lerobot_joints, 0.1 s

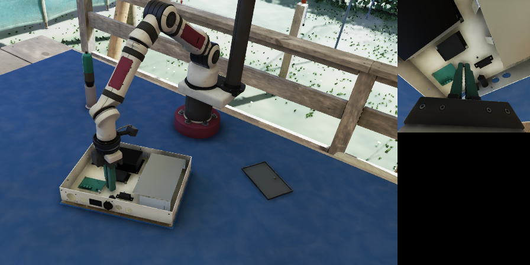R joints 1 49 90 -12 49 2, 448 -3 32, -2 0 -100, 26 96 0, 5. Camera 969 546 768, -71 -39 -58, -54 84 9
{"j1.pos": 0.6, "j2.pos": 48.6, "j3.pos": 90.3, "j4.pos": -12.0, "j5.pos": 48.8, "j6.pos": 1.8, "grip.pos": 6}

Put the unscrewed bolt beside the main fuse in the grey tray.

{"j1.pos": 0.6, "j2.pos": 48.4, "j3.pos": 91.0, "j4.pos": -11.9, "j5.pos": 47.5, "j6.pos": -22.6, "grip.pos": 6}
